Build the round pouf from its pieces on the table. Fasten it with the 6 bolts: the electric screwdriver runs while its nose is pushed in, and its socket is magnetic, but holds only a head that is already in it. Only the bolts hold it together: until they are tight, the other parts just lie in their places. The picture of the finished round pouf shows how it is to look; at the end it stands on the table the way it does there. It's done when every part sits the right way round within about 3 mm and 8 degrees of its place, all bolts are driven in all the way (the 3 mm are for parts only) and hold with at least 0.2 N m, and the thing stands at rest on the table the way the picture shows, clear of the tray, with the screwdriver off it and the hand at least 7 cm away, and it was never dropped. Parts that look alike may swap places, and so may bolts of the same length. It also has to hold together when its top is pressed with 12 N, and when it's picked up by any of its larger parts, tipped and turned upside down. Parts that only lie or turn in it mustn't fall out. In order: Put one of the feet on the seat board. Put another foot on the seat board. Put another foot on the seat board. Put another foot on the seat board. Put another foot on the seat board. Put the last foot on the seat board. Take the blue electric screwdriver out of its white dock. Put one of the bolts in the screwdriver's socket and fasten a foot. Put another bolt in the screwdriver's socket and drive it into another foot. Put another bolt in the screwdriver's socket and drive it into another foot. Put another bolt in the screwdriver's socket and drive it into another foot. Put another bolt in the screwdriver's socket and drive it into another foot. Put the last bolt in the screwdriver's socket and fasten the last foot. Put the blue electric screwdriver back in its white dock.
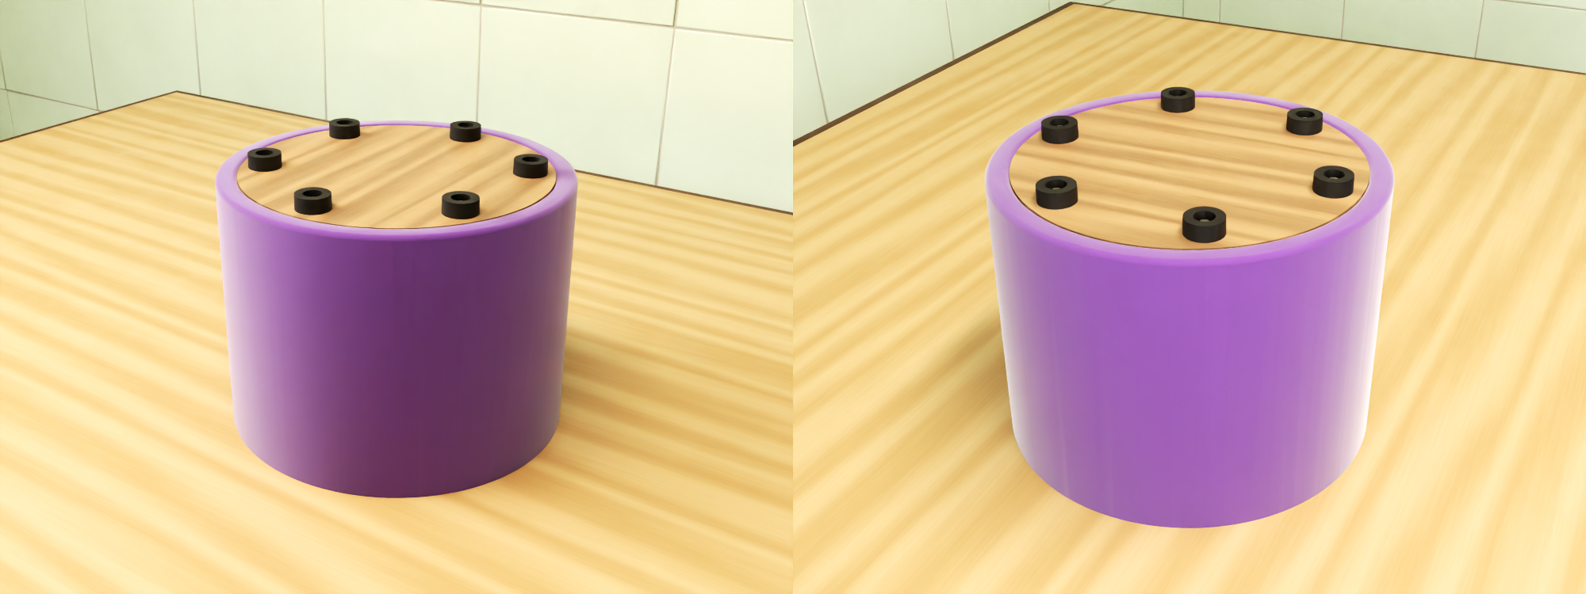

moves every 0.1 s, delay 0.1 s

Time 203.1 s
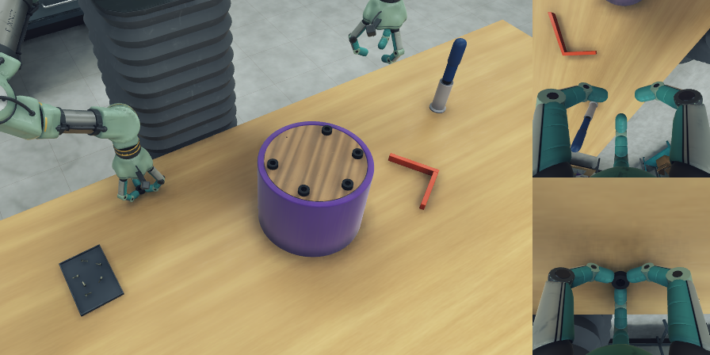C549 R422742447500600500400500499020t500480631i516508632m485507632e376641416 L567672494500600500400500499042t500529633i525486632m475485633e572606564

R505474501
R513468500m504498498
R523464500
R533463501
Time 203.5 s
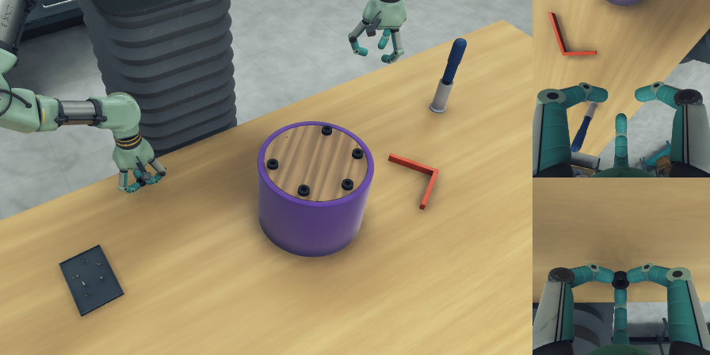C549 R425733447500600500400500499020t500480631i516508632m485507632e376637414 L567672494500600500400500499042t500529633i525486632m475485633e572606564

R539463502
R542464502
R542464501i496497498
R543465501
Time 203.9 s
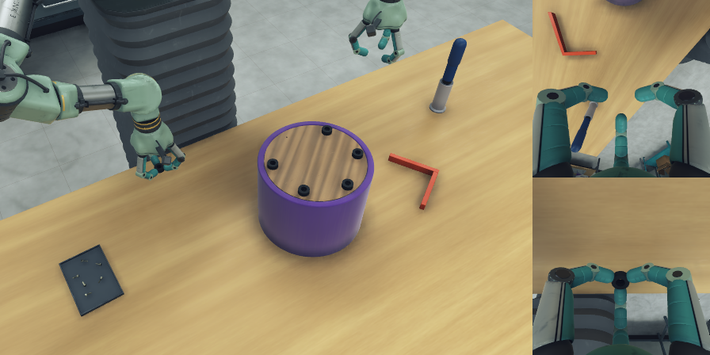C549 R437722447500600500400500499020t500480631i516508632m485507632e387630411 L567672494500600500400500499042t500529633i525486632m475485633e572606564

R544465501i496497497m504497498
R544465502
R543464503
R543464503
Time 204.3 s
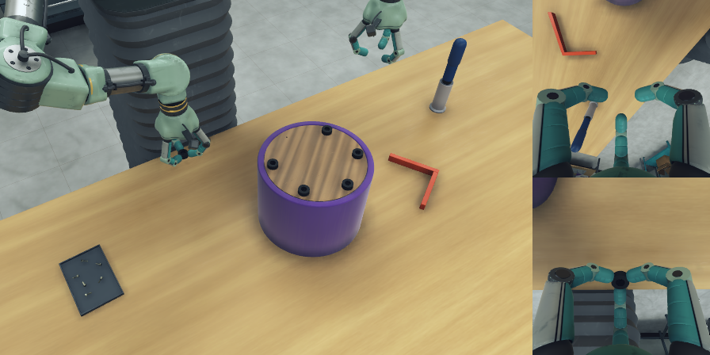C549 R455709448500600500400500499020t500480631i516507631m485507632e400623410 L567672494500600500400500499042t500529633i525486632m475485633e572606564

R543465503i496497498
R543465502
R543465502
R544465502
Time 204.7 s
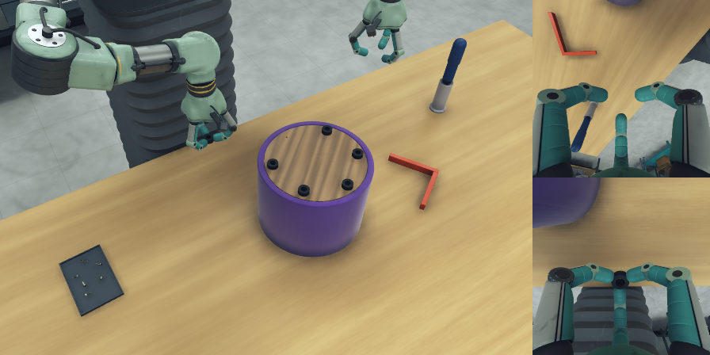C549 R471697448500600500400500499020t500480631i516507632m485506632e413615412 L567672494500600500400500499042t500529633i525486632m475485633e572606564

R545467502
R547470501
R548475501
R551480501
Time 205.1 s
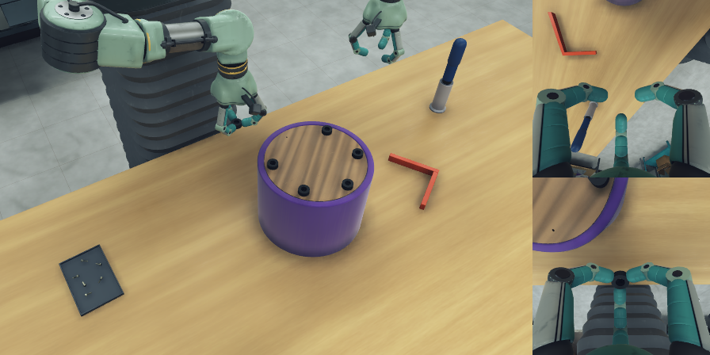C549 R487686449499600500400499499020t500480631i516507632m485506632e426608416 L567672494500600500400500499042t500529633i525486632m475485633e572606564

R553486501
R551491501
R545496500
R534503500i496497497
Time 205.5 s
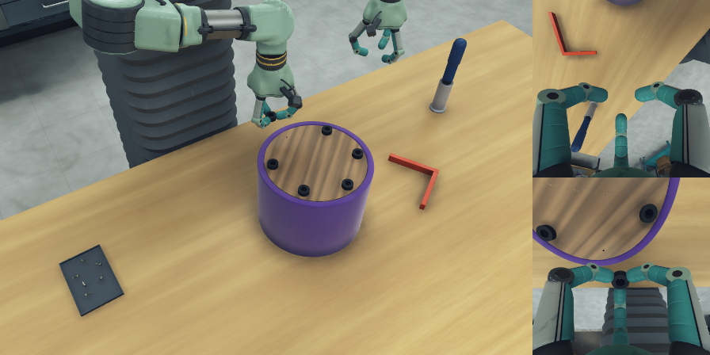C549 R506681449499600500400499499020t500480631i516507632m485506632e440605424 L567672494500600500400500499042t500529633i525486632m475485633e572606564

R522509500
R510511500
R502510499
R498506500
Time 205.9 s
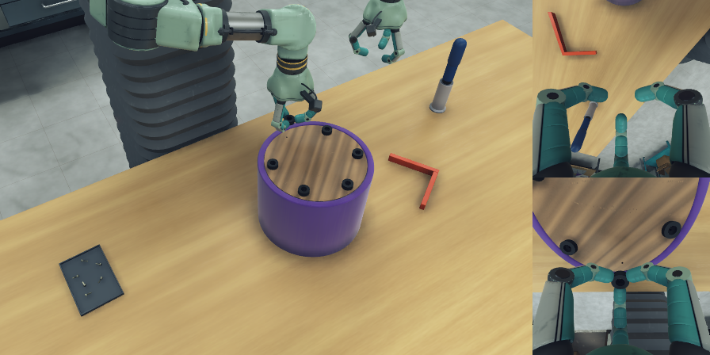C549 R514684449499600500400499499020t500480631i516507631m485506632e448608430 L567672494500600500400500499042t500529633i525486632m475485633e572606564

hold
Rm503498498
hold
hold
hold
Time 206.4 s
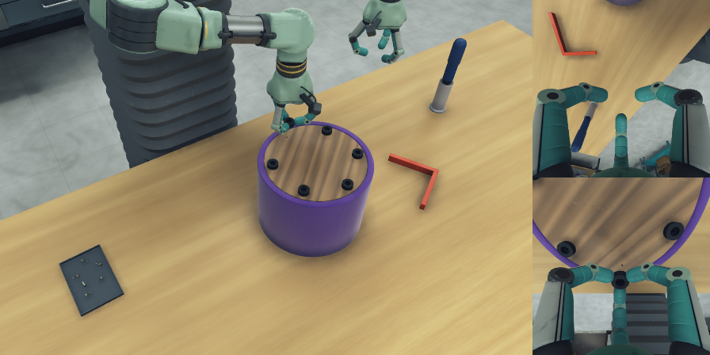C549 R514686448500600500400500499020t500480631i516507631m485506632e448609430 L567672494500600500400500499042t500529633i525486632m475485633e572606564

R498499500
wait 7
R498500501
R498504501
R497510502i497497498
R496516502
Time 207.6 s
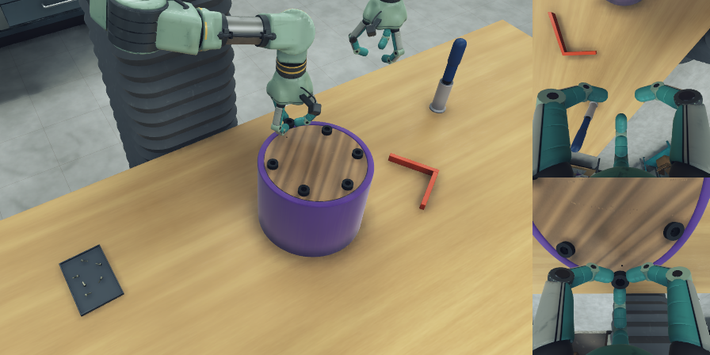C549 R514686448500600500400500499020t500480631i516507631m485506632e448609430 L567672494500600500400500499042t500529633i525486632m475485633e572606564

R496518502m503498497
R496517501
R497513501
R498509501m503498498
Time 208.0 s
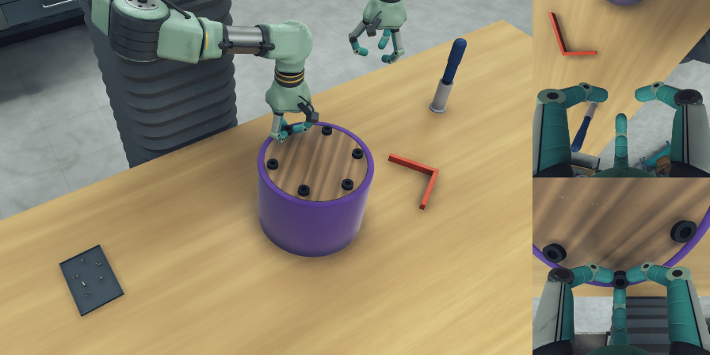C549 R513692449500600500400500499020t500480631i517506631m485506631e448613431 L567672494500600500400500499042t500529633i525486632m475485633e572606564

R499505500
R499503500
hold
R499500500
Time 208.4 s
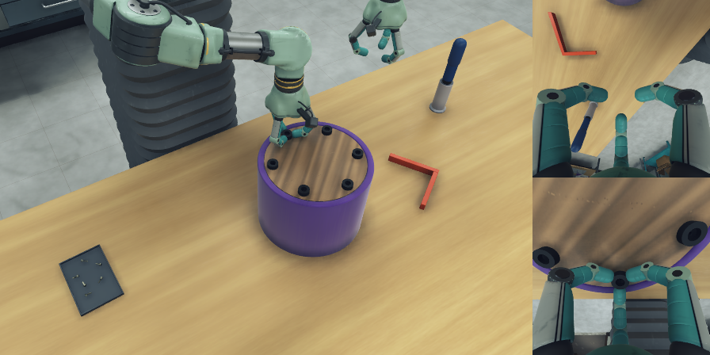C549 R513696449500600500400500499020t500480631i517506631m485506631e448616431 L567672494500600500400500499042t500529633i525486632m475485633e572606564

Rt500503499
hold
R498500500
hold
Ri496497498
Rt500502499i498499499m501499499
Rt500501500i499500500m501500500
Rt500498500i501501500m499501500
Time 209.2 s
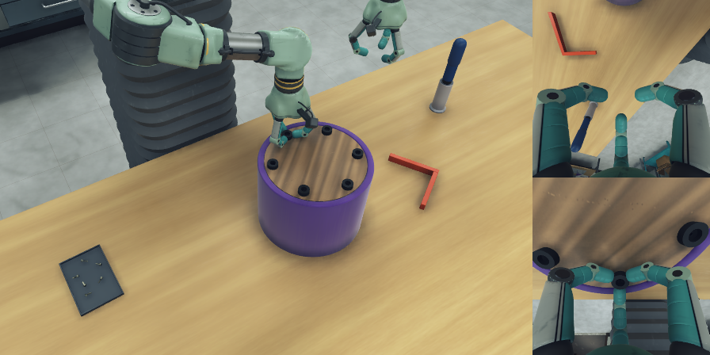C549 R513696449500600500400500499020t500480631i516507631m485506631e448616431 L567672494500600500400500499042t500529633i525486632m475485633e572606564

Rt500497500i503501500m498501500
Rt500496500i504502500m496502500
Rt500491502i508505501m491506501
Rt500490501i509507501m489508501
Rt500491502i508508502m490508502
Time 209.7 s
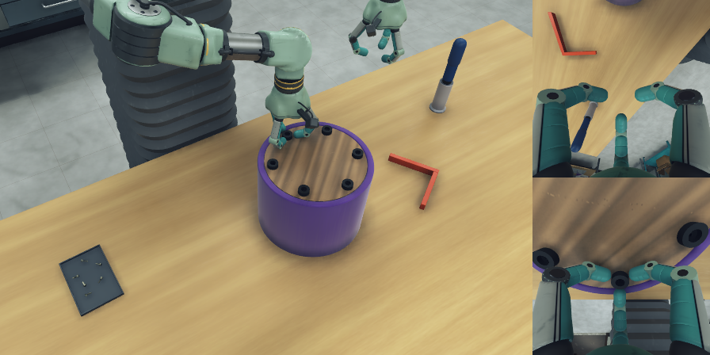C549 R513696449500600500400500499032t500474631i522510631m479510631e448616431 L567672494500600500400500499042t500529633i525486632m475485633e572606564

Rt500493502i506506502m493507502
Rt500497502i499501500m501501501
Rt500502501i494497498m506497499
Rt500504500i492496497m508495498
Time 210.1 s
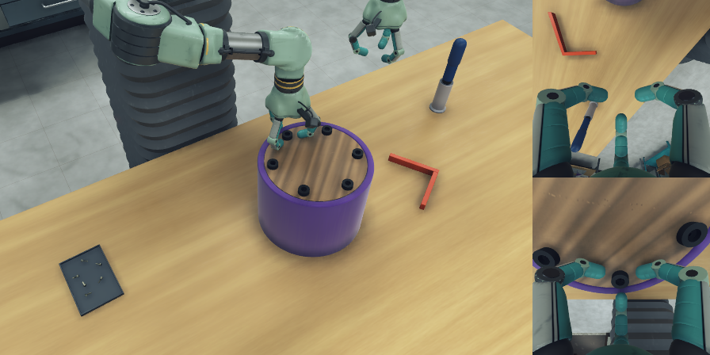C549 R513696449500600500400500499045t500468632i526515632m474515631e448616431 L567672494500600500400500499042t500529633i525486632m475485633e572606564

Rt500504500
Rt500504499i497498499
Rt500500501i505503503m495503503
hold
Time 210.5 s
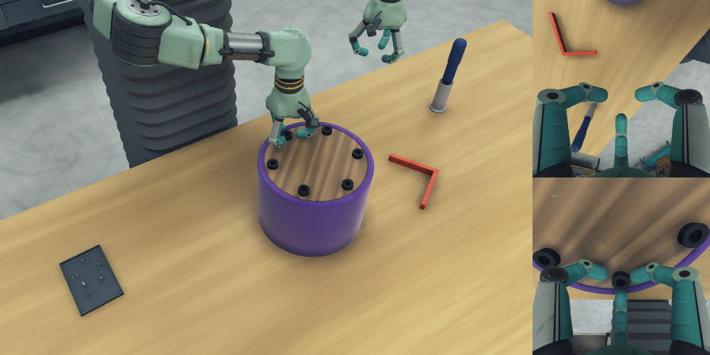C549 R513696449500600500400500499032t500473631i519511629m481511630e448616431 L567672494500600500400500499042t500529633i525486632m475485633e572606564

Rt500498502 L498498500
Rm496503502
Ri502501501m496503502
Rt500498501i502501501m496503502
Ri502501501m496503502
Ri503501501m496502502
Rm496502502
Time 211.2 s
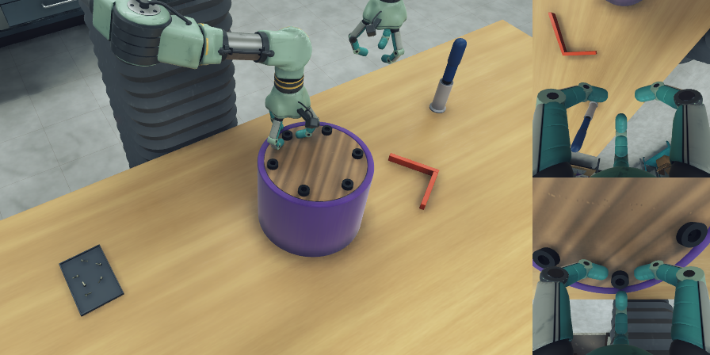C549 R513695449500600500400500499041t500471632i525514632m476514632e448616431 L567672494500600500400500499042t500529633i525486632m475485633e572606564

Ri502501502m496502503
Rt500498502m496502503
hold
hold
Rt500498501m496502503
Ri502501501
hold
hold
Rt500499500
Ri502501501
Rm495502503
hold
hold
Rt500501500
hold
hold
hold
hold
Ri501501501
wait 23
Ri501501501m494502504
Ri501501500
hold
hold
hold
Ri499499500
hold
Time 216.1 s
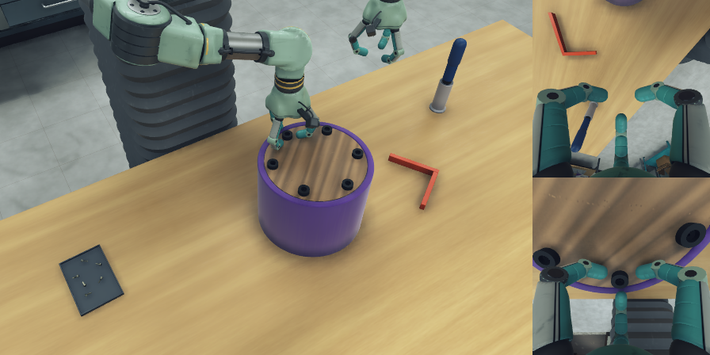C549 R513695448500600500400500499043t500471633i526515633m475514632e448615431 L567672494500600500400500499042t500529633i525486632m475485633e572606564

hold
hold
Rm495503504
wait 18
Rm494502504
hold
hold
hold
Rm494503504
hold
hold
hold
hold
hold
hold
hold
hold
hold
hold
hold
hold
R498501502 L499499501499499500500
R498497502 L502499503499495499500
R498492501 L506499506500489499500
R498485500m495503503 L514498510500480500500
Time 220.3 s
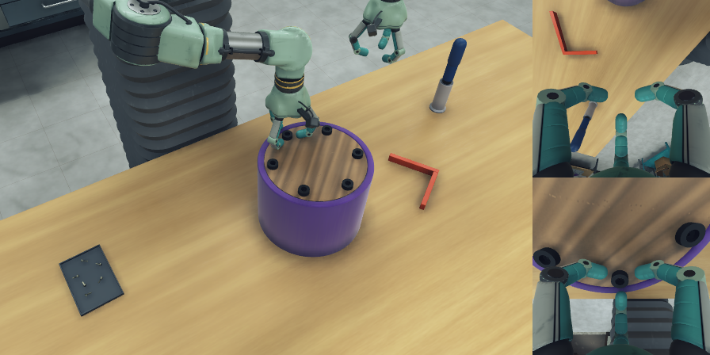C549 R513695448500600500400500499042t500471633i525514633m474515633e448615431 L567672494500600499400500497042t500529633i525486632m475485633e572606564

R495478498499501500500t500501500m501500499 L520498514500471500500
R488475494500504500500m503498497 L527497517500463500500
R478477489500508500500t500502500i499499500m504498497 L532497519500457500500
R466484482500513500500m503498498 L534498519500454500500
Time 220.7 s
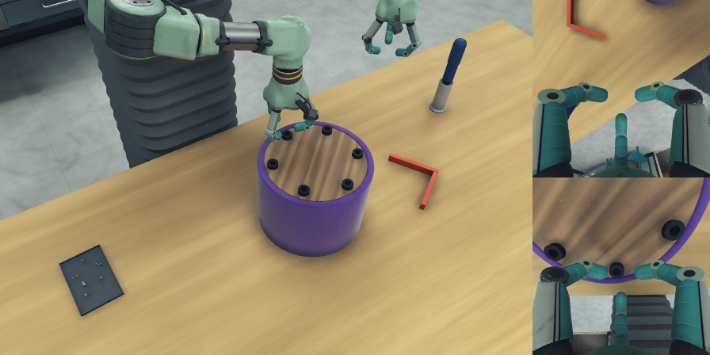C549 R511688447499600500400499501044t500471633i525514633m472516634e446611429 L576671499500600500408500460042t500529633i525486632m475485633e571607569

R457490477500516500500t500502499i498499500m503498499 L533499520500453499500
R451495472500518500500t500502499i498499499m502499499 L532498519500454499500
R450497470500519500500t500505498i494497497m506497497 L532498520500454499500
R449500470500520500500t500509496i489494494m511494494 L533498519500454500500
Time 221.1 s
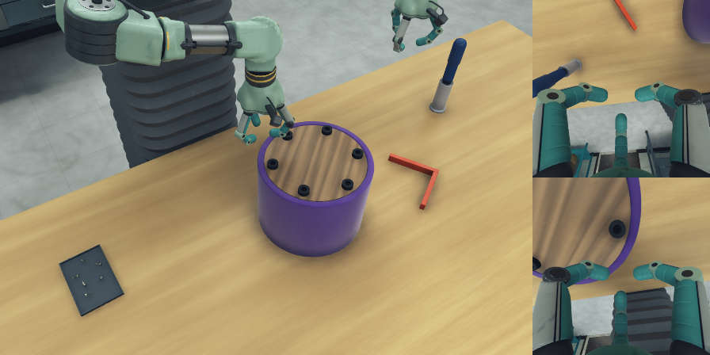C549 R497685439500600500402500521038t500474632i523513632m475514632e433608420 L588671505500600500444500417042t500529633i525486632m475485633e570607574

R449503472500520500500t500509496i489494494m511494494 L533499519500453500500
R450507472500520500500t500510495i487492492m513492492 L533499519500453500500
R451510471500520501500t500506498i493496497m507496497 L533499520500454499500
R451512470500520501500t500493505i509505507m493504507 L533499521501454499500
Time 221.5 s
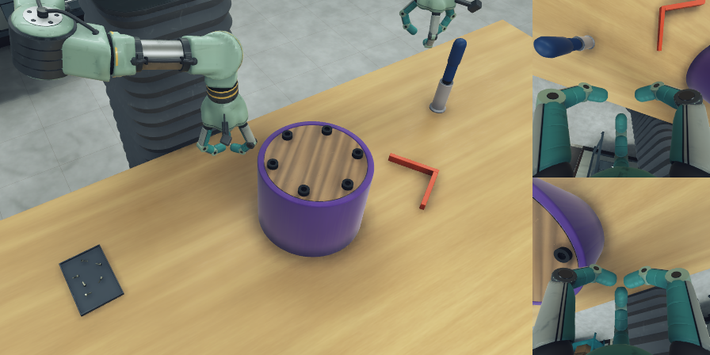C549 R479687428500600499410500544009t500486627i509505624m489506624e415608412 L601671512500600500499500400042t500529633i525486632m475485633e570608576

R451513469500521500500t500492506i510506509m491505509 L533498521501454499500
R450513470500521500500 L534497521500454499500
R449512470500521500500t500500501i502501502m499501502 L534497521500454499500
R448510471500520500500 L535498521500453500500
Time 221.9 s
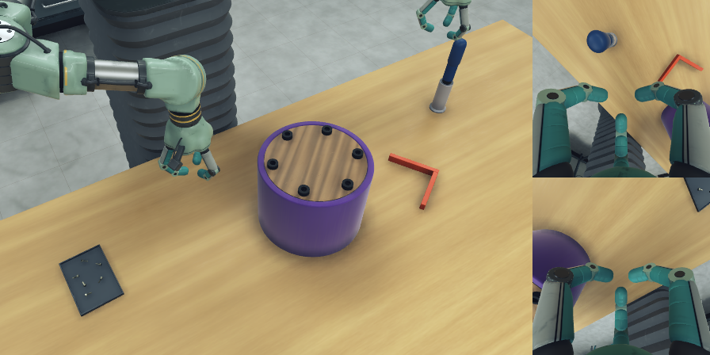C549 R462692417500600500424500565025t500479632i517510632m482510633e397611409 L613671519500600500553500415042t500529633i525486632m475485633e570609576

R449509472500520500500t500502500 L535500520500454500500
R448510472500520500500t500504499i497498498m503498498 L532500518500458499500
R448512471500521500500t500505497i494497496m506497496 L527499516500464499500
R446514471500521500500t500508496i490494494m510494494 L519498511501473499500
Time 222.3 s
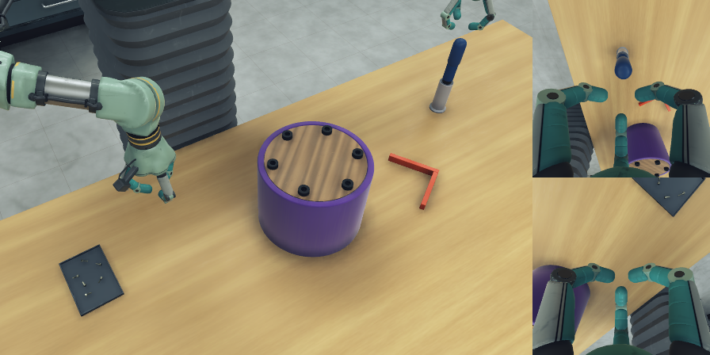C549 R444695407500600500443500582020t500482632i516509631m484509632e379614409 L626672526500600500589500455042t500529633i525486632m475485633e571610571

R446516471500521500500 L512498507501482499500
R448517471500520500500t500507497i491495495m509495495 L505497503500491499500
R449517471500520501500t500504500i496498499m504498499
R450515471500520501500t500495505i506504506m494503506 L499498501
